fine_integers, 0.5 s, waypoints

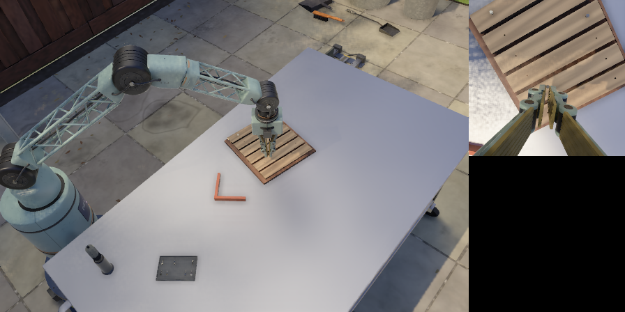R 986 -172 78, 1 5 -100, 93 -36 -1, 5. Base. Camera 623 -1182 1404, 13 61 -78, 94 -33 -10
98579,-17150,7787,-25592,-17486,-554,549,0,0,0

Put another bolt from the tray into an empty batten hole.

108457,-11785,7364,-24562,-16774,-3228,0,5,2,0
